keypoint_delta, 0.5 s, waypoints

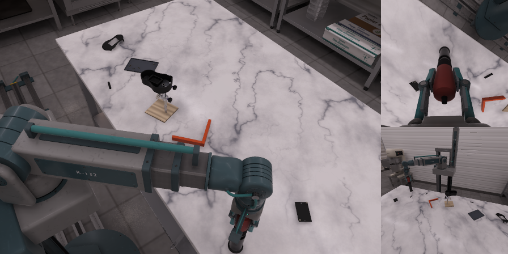R 138 795 342, 1 100 1, -92 0 40, 37. Base. Camera 972, 0 76 65, 100 0 0

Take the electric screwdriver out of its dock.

R500473501467500515533500486 B500501500
